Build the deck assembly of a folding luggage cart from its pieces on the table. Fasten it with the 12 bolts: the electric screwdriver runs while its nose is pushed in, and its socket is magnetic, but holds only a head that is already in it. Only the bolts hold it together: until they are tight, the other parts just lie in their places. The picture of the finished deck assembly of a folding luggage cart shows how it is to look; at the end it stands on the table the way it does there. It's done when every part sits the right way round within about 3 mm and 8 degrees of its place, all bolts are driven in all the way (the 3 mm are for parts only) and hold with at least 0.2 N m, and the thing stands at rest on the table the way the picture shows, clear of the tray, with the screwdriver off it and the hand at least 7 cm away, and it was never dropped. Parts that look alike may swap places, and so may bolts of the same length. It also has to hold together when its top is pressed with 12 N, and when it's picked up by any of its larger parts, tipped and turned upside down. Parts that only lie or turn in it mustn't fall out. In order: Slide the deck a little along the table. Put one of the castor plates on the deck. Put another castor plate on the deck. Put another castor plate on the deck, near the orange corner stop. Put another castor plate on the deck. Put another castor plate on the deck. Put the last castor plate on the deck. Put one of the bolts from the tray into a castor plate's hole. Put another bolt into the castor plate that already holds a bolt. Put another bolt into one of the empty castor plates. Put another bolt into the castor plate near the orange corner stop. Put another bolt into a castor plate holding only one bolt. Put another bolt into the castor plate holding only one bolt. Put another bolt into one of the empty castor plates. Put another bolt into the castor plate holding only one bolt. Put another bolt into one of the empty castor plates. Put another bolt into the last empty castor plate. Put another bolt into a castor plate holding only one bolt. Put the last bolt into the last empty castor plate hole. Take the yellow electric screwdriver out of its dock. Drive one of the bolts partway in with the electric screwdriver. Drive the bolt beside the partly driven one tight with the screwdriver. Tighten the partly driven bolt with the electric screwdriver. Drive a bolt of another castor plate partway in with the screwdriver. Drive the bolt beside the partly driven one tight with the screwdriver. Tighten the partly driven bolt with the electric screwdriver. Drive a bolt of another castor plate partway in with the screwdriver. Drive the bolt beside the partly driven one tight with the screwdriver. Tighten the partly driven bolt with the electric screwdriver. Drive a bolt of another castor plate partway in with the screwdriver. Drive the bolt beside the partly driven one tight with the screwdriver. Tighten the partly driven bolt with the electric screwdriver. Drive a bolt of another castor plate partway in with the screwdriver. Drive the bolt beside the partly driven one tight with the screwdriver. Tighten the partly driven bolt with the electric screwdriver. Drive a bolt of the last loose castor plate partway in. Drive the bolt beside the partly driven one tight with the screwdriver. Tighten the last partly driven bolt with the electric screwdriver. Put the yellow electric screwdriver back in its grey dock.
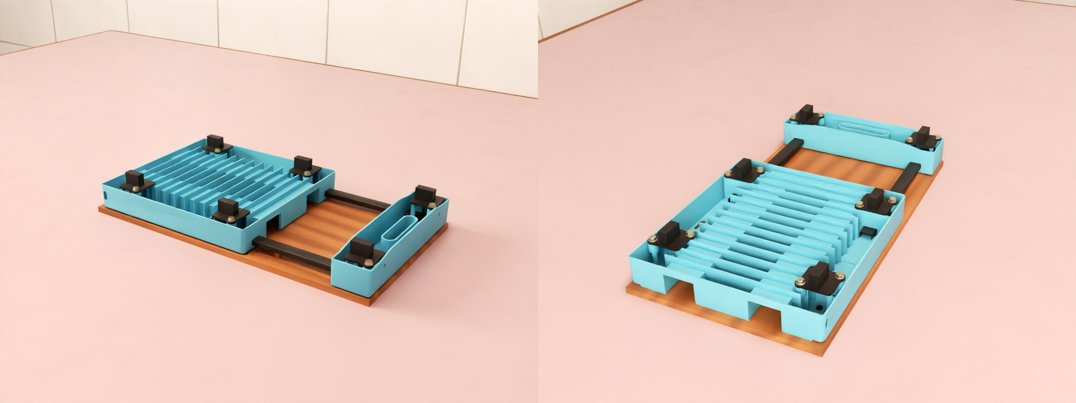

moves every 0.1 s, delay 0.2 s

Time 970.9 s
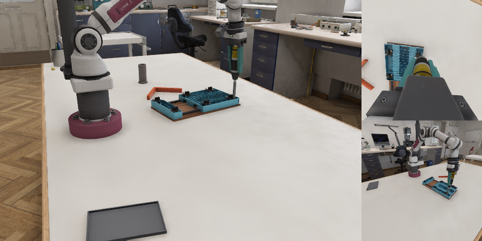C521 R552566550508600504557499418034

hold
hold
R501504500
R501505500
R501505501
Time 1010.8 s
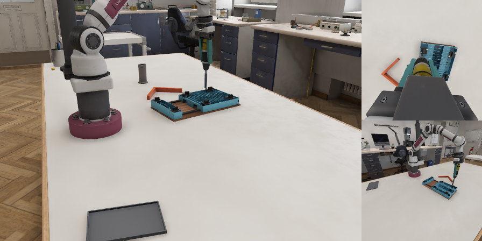C521 R527564579509599506557500418034

hold
R500502500
R501502501
R502502501
R502502501
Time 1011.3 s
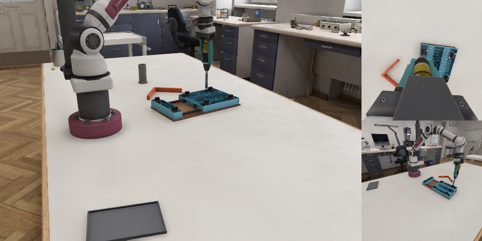C521 R528564580509599506557500418034

R503503502
R503503502499500501500
R506503503497500504500
R509504505495500507500
R510505506494500508500
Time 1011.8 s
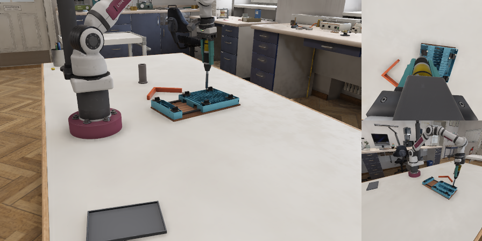C521 R528565581507600505557500418034

R510505506494500508500
R508506505496500507500
R505506503
hold
R501500501500500499500
